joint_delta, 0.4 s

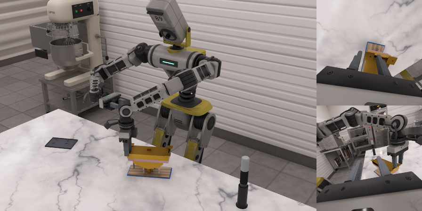R joints 45 52 -60 104 -26 44 -91, 410 -43 260, 0 100 0, 100 0 0, 44. L joints 98 13 -123 61 -66 68 -19, 555 108 129, 0 0 -100, -87 -50 0, 42. Torso joints 414. Base. Camera 1642 1181 1031, -71 -58 -41, -63 78 -2

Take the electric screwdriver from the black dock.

R501500500501500500501500 L550540503549511525505512 B500500500
